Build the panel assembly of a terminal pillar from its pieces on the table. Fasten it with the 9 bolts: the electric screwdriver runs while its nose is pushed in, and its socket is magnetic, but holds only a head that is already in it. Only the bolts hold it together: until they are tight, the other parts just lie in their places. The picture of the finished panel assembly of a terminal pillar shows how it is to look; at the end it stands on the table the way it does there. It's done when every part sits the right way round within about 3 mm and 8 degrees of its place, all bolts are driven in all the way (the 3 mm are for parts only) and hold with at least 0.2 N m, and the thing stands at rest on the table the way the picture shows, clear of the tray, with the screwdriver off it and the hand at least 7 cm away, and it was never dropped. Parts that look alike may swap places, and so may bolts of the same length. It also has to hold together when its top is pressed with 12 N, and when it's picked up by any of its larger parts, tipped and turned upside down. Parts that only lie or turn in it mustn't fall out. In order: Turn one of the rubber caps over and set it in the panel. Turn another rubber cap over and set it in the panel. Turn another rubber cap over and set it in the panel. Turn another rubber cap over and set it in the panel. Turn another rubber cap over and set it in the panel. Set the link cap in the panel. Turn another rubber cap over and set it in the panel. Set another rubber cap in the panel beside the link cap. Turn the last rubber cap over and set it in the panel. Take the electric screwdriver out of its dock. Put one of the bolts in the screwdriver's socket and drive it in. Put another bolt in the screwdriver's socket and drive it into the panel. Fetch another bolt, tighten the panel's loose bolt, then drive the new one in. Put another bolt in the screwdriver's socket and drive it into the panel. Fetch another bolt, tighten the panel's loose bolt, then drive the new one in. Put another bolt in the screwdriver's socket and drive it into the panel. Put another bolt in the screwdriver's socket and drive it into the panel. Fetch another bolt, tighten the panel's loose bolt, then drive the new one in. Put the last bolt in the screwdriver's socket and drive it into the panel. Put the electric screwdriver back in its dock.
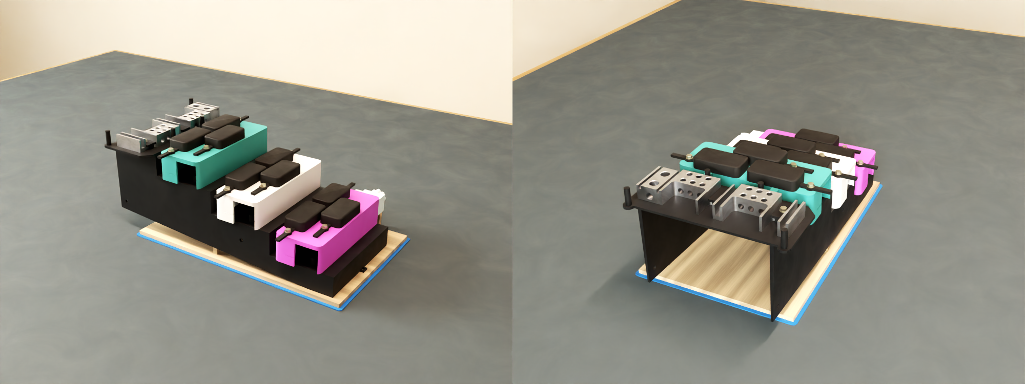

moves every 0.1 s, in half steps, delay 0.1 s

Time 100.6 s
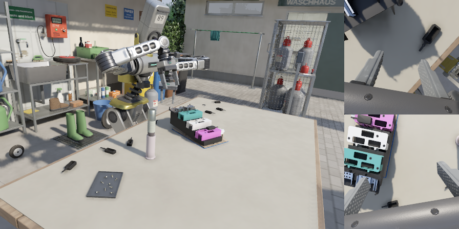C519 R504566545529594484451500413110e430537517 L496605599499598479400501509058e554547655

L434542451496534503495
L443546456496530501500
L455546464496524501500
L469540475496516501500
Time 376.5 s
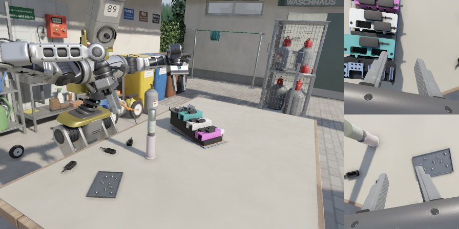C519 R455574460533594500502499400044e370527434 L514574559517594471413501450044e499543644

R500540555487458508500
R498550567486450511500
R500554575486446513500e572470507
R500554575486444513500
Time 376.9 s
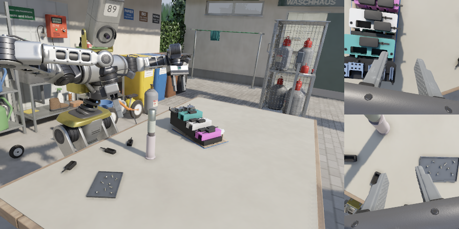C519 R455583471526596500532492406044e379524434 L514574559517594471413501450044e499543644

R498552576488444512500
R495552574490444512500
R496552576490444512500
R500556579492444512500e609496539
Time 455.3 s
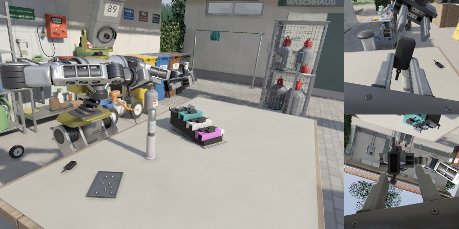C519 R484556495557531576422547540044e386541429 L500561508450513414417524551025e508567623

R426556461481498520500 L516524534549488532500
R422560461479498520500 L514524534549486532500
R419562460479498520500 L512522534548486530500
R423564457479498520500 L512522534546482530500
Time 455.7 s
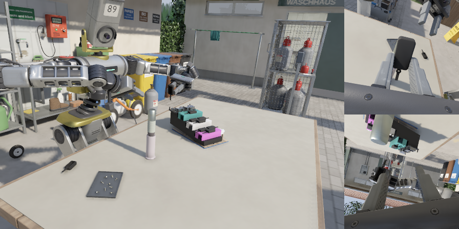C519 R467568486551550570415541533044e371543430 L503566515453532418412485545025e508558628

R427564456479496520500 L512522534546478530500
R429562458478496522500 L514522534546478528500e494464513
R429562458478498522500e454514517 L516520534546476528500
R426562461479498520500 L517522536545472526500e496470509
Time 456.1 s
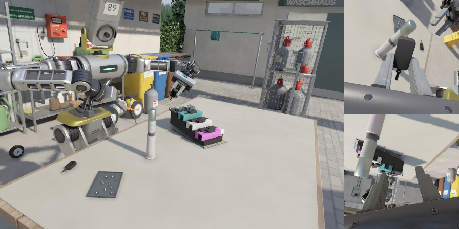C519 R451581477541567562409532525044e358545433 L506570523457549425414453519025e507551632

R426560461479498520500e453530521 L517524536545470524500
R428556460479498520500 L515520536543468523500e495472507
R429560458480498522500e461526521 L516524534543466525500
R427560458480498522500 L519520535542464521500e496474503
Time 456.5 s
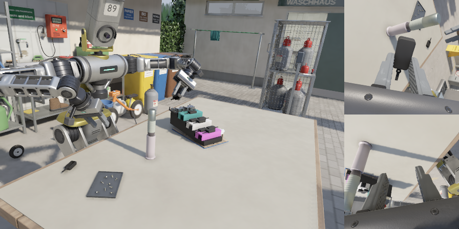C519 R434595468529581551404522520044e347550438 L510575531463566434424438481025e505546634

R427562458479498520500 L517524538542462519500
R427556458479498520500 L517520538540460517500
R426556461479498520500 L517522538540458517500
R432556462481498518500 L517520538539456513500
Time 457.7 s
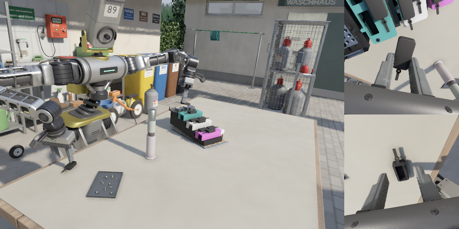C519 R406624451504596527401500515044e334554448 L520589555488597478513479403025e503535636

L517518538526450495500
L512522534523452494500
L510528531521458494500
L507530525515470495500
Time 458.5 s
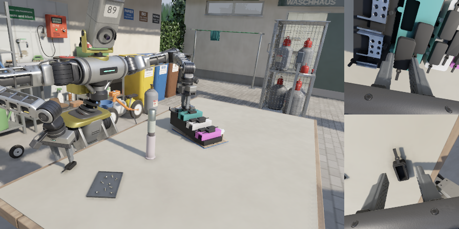C519 R406624451504596526401500515044e334554448 L524600567500600500559500419025e503535636

hold
hold
L500498500
hold
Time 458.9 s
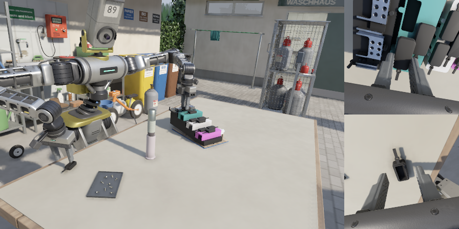C519 R406624451504596526401500515044e334555448 L524600567500600499559499419025e503535636

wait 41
R501504506 L498506498503500508500
R503508514 L495512497509502515500
R507514525 L493514495509502517500
R510520535500498500500 L493512497507500515500
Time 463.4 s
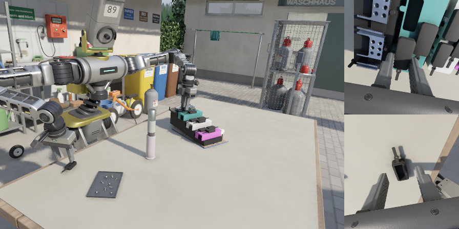C519 R406625452504596526401500515044e334555448 L523602567494600502558505419025e504535633

R510524535 L498510498504500509500
R510524531 L502508500
R508522521 L505504503
R504520513 L507502505
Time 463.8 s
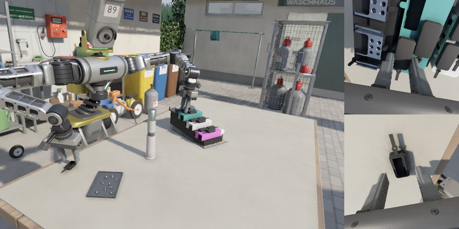C519 R408630459504596526401500514044e338554445 L522604567487599506557512419025e506536630

R501516508 L509502504
R498514502 L509502506502500498500
R500510500 L510504508503500495500
R500506500 L510506508505500493500
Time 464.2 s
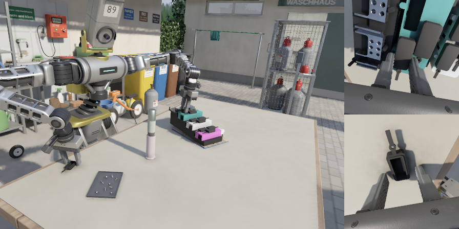C519 R408634461504596526401500514044e340553443 L523604567486599505557512419025e506536630

R500504500 L507508507506500491500
R502502500500500500460 L507508507506500491500
R502500500498500500460 L509508502
R502500500498500500469 L508506499503500495500e504492489
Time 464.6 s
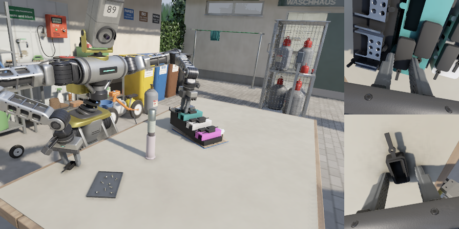C519 R408635461504596526401500514031e340553443 L523604567490599508558512419025e506536630

L508506497
R500500500 L507506493499502496500
L507506493495502495500
L507506493490500492500
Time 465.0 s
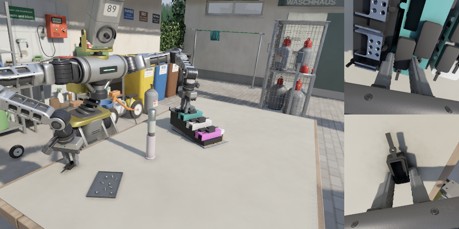C519 R408635461504597526401500514024e341553443 L523604567492599510559513420025e507534628

R502494500 L505506493488502492500
R502486498 L505506493491504494500
R502474498 L505506495493504495500
R502464498 L503506495493504495500
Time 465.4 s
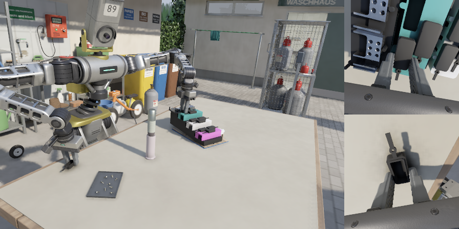C519 R408633461504597526401500514024e340553443 L523605567497600506559507419025e506535631

R502458500 L504506497491502496500
R504458501 L502506498
R502466502 L502506498495502497500
R502478502
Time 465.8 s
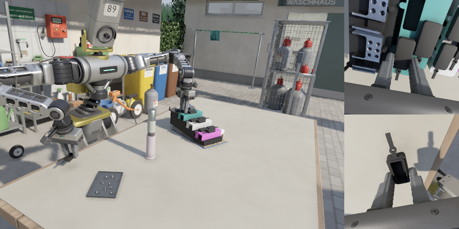C519 R408624461504597525401500514024e337553446 L522605567499600502559502419025e504536634

R502490502
L502506498
R500500500
hold
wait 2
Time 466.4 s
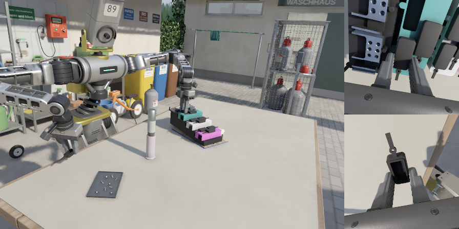C519 R408621461504597526401500514024e336553446 L522605567500600501558501419025e504536634

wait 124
L502506498498500500514
L502506498498500500507
hold
hold
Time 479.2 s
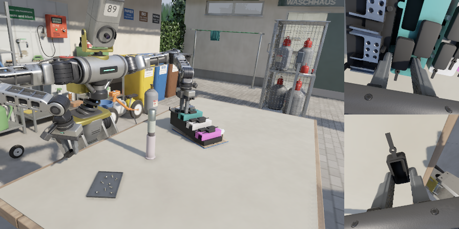C519 R408621461504597526401500514024e336553446 L523605566500600500558500419032e504536634

R504496501502498500500 L500500500
R511488504504492497500 L500494500
R518474509504484491500 L500488502
R529460515507474484500 L500484502
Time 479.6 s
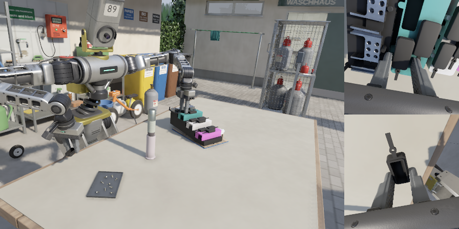C519 R410619462504596528401502510024e337553445 L523604566500600500558500419032e504536634

R540448521509466480500 L500482500
R551438523510460476500 L500482498
R556434526511456472500 L499478492496498503500
R556434526511454470500 L494468481487496508500
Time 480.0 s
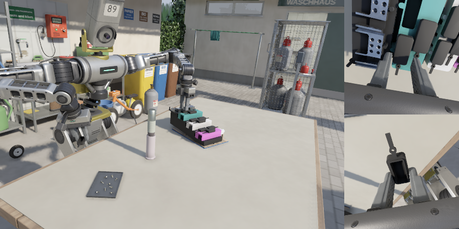C519 R420607467511593536403518483024e341552442 L523600566500600500559500419032e503535635

R557436524508454468500 L490458467478494514505
R560438526508456466500 L482452455469490520500
R560440528508458464500 L477450441462488525500
R558438526505458462500 L476448433457488530500
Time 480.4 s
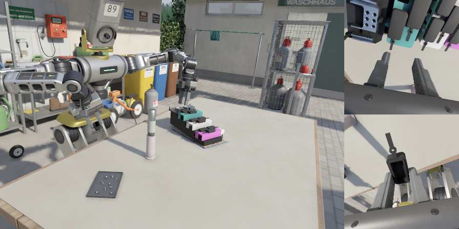C519 R432593473519586547422542454024e349550437 L519591558488597480564492423037e503535636

R555440524505458462500 L477446431454486535500e497508507
R555446524505460460500e540480485 L476444433454486537500
R555452524503462459500 L476442435456488537503
R558456526503462459500 L472444436456490537500
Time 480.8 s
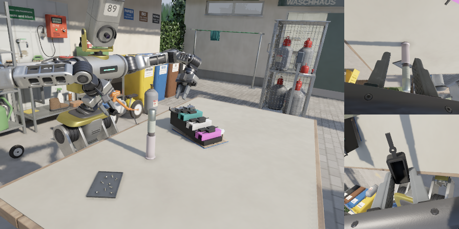C519 R445580478527577558455563436024e359546433 L514578543468579448574486434037e502536638

R558458526500464457500 L472446434456490539503
R556458528500466455500e541484492 L474444436456490539500
R554460531500466455500 L474444438458492538500
R554466531498468454500 L476440437459494540500
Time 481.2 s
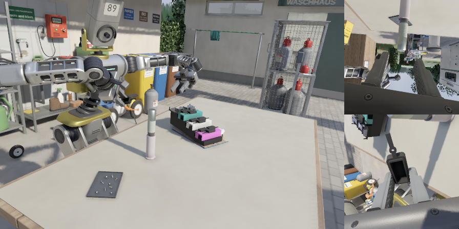C519 R457571484533567566497571430024e368543431 L508566529455546424582489444042e504541637

R554472529497470452500 L479442441461496540503
R556474526497472452500 L480452449466498535500
R556478526497472452500 L484462458472498527500
R556482526497474450500 L489474472479498518500
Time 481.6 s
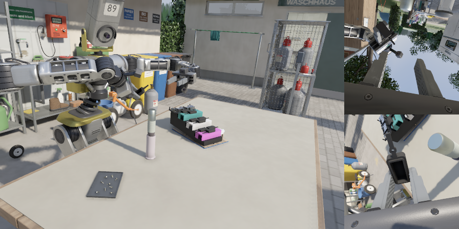C519 R470564491539555574538563432024e378542429 L504555516449511415586497449045e507548632

R555482524495476448500 L493486485488500510500
R556484526493478448500 L497494494
R558486526493480448500e549518503
R556486526495482448500
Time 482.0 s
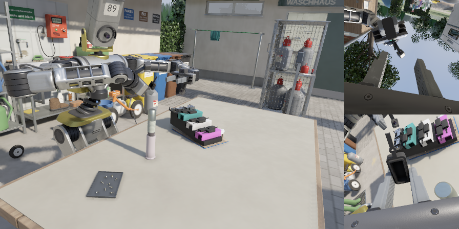C519 R482560497544542579570539441024e389546429 L503552513449500414586499449045e508552629

R551488523495484450500
R544490518494488454500 L498500500
R535494514494490465500
R524496510496494476500
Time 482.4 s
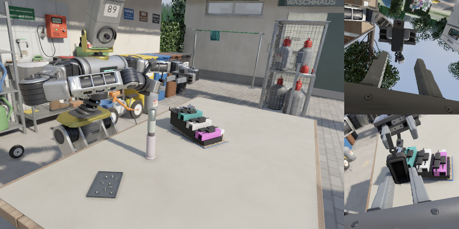C519 R493558502547529583585509448024e399552430 L502552513449501414586499449045e508552629

R515496505497498486500
hold
hold
hold
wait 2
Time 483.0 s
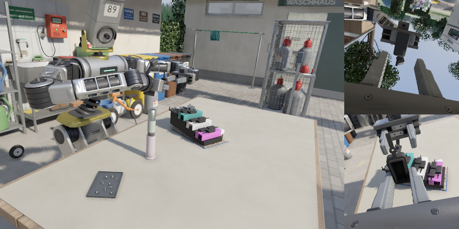C519 R495557503548526584587500450024e402554431 L502552513449501414586499449045e508552629

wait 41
L497500496
L492500487500500502500
L484498477
L477498466
L475496464500500502500
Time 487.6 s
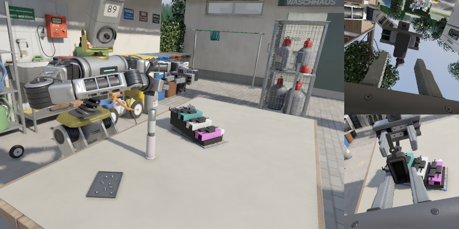C519 R495557503548526584587500450024e402554431 L500552510449500414586500449045e509552627

L480496469
L486496478
L489498486
L494500491
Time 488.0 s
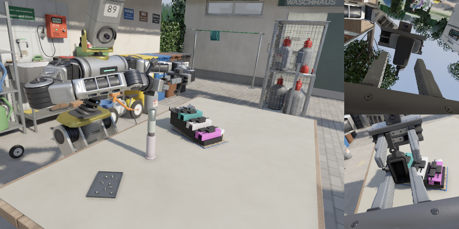C519 R495557503548526584587500450024e402554431 L496551504449500414586501449045e511552622

L497500492
L499500494
hold
hold
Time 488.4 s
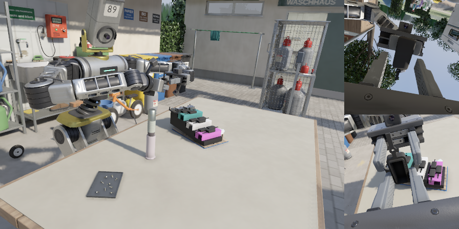C519 R495557503548526584587500450024e402554431 L495551502449500414586501449045e511552620

L500500500500500500460
L500500500500500500460
L500500500500500500461
hold
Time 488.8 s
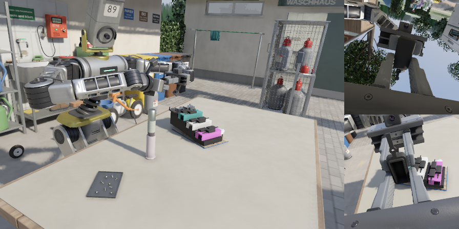C519 R495557503548526584587500450024e402554431 L495551502449500414586501449025e511552620

hold
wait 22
R500500500500498500520
hold
R500500500
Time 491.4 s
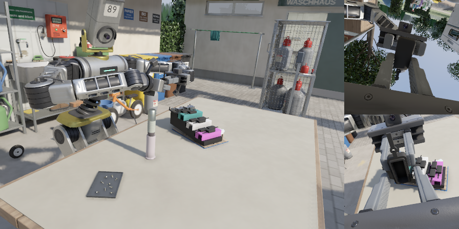C519 R495558503548526584587500450045e403554431 L495551502449500414586501449025e511552620

hold
R498500498 L500500502
R495498493 L501502506500500498500
R489496486500502500500 L504504511499500492500
R482498477497504507500 L512508520499500482500
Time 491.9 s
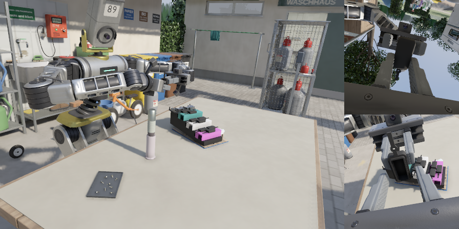C519 R495557502548526584587500450044e402554431 L495551503449500414586500449025e511552621

R474504470495506515500 L517510525497500472500
R468508461490510522500 L520516531495502460500
R463514454485514529500e456456494 L520522533495506450500
R458516451482518536500 L521524535494508446500
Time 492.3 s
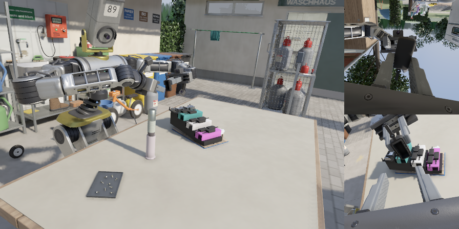C519 R489558494549537579583508445044e395551430 L499554509450511414583477449025e510551625

R454520447479524540500 L520524533494510444500
R451524446477528541500 L521526535494512444500
R450524448479530538500 L521522535494514444500
R452524450478534537500 L521522535494516446500
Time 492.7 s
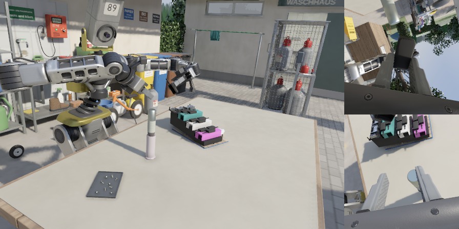C519 R478563482547563561566520428044e385541429 L504560517451528418560443445025e508548629

R452526450476536535500 L522522533494518446500
R453526452477538531500 L521524535497520448500
R451526454477538529500 L521524535497522448500
R451524452476540525500 L521524535497524450500
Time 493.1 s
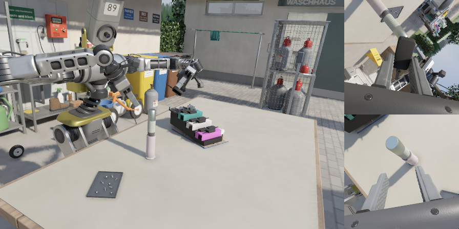C519 R468569472543583536538519410044e377538430 L508565524454545423524423441025e506547632

R452522450475540521500 L521524535497526450500
R457516455479536518500 L519522535497528452500
R467510463482528513500 L519520535499530451500
R477508472487520508500 L521522535500532453500
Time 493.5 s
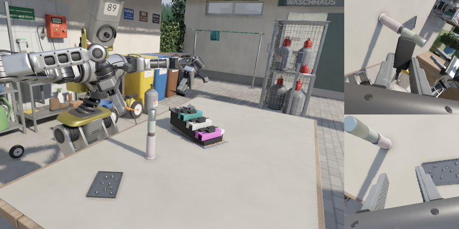C519 R458573461536593509509506401044e372537431 L513570532459560431481421442025e505546635

R487506482491514504500 L520522533500534455500
R495502493 L521524535500536457500
R500500498 L523524538502538457500
R500500500 L524522540503540459500
